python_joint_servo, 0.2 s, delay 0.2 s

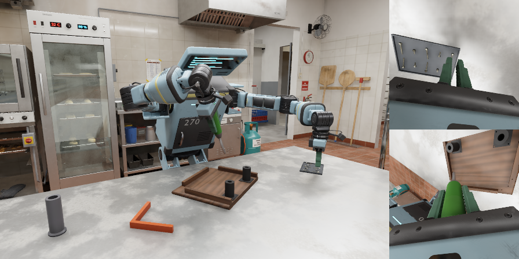R joints 129 37 -82 74 124 -97 9, 553 -175 261, -26 45 -85, 50 -69 -52, 34. L joints 115 40 -91 66 87 -84 -122, 633 333 49, 0 0 -100, 52 -85 0, 10. Torso joints 352. Base. Camera 1323 -665 421, -87 45 -19, 46 89 -1
right.servo_j([2.249, 0.646, -1.440, 1.295, 2.170, -1.700, 0.158])
right.gripper.move(0.034)
left.servo_j([2.003, 0.697, -1.586, 1.158, 1.526, -1.458, -2.128])
left.gripper.move(0.010)
torso.move(0.352)
base.move(0.000, 0.000, 0.000)

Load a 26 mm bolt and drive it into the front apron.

right.servo_j([2.184, 0.538, -1.400, 1.283, 2.231, -1.601, 0.227])
right.gripper.move(0.024)
left.servo_j([1.998, 0.697, -1.588, 1.158, 1.524, -1.454, -2.127])
torso.move(0.353)
